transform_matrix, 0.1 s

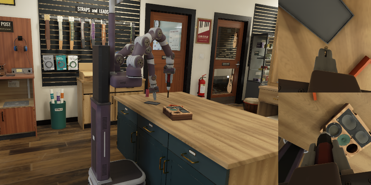R 460 -48 280, 0 0 -100, 70 -71 0, 31. L 473 203 69, 18 1 -98, 90 -41 17, 2. Base. Camera -626 -1690 554, 43 88 -19, 90 -43 3
right matrix: 0.713 0.701 0.003 0.460 0.701 -0.713 0.003 -0.048 0.004 0.000 -1.000 0.280; gripper: 0.031
left matrix: 0.403 0.897 0.184 0.473 0.912 -0.410 0.006 0.203 0.080 0.165 -0.983 0.069; gripper: 0.002
base: 0.000 0.000 0.000

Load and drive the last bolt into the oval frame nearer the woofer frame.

right matrix: 0.713 0.701 0.003 0.459 0.701 -0.713 0.002 -0.048 0.004 0.000 -1.000 0.281; gripper: 0.000
left matrix: 0.585 0.745 0.320 0.470 0.789 -0.614 -0.012 0.170 0.187 0.259 -0.947 0.074; gripper: 0.000
